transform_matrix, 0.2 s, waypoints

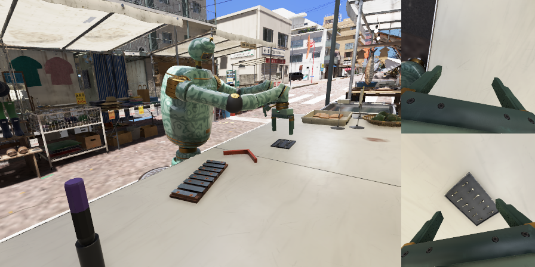R 606 -7 84, 5 0 -100, -77 64 -4, 109. L 504 412 103, 21 0 -98, 96 -18 20, 105. Base. Camera 702 -1169 374, -44 86 -25, 90 44 -5
right matrix: -0.637 -0.769 0.054 0.606 -0.770 0.638 -0.004 -0.007 -0.031 -0.044 -0.999 0.084; gripper: 0.109
left matrix: 0.175 0.963 0.207 0.504 0.984 -0.179 0.002 0.412 0.039 0.203 -0.978 0.103; gripper: 0.105
base: 0.000 0.000 0.000

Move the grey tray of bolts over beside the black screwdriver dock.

right matrix: -0.448 -0.893 0.036 0.612 -0.894 0.449 0.005 0.010 -0.020 -0.030 -0.999 0.067
left matrix: 0.175 0.963 0.207 0.504 0.984 -0.179 0.001 0.411 0.038 0.204 -0.978 0.103
